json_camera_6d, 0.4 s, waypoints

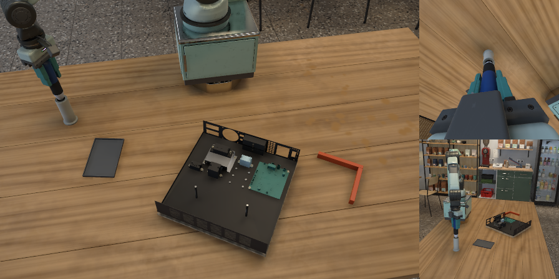R -476 -187 1089, 3 64 77, 43 -71 57, 32. Camera 892, -2 -64 -76
{"arm": {"position": [-0.476, -0.187, 1.089], "rotation": [-0.904, -0.309, 0.295, 0.426, -0.705, 0.567], "gripper": 0.032}}

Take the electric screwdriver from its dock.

{"arm": {"position": [-0.477, -0.238, 1.028], "rotation": [-0.904, -0.312, 0.292, 0.426, -0.701, 0.572], "gripper": 0.022}}
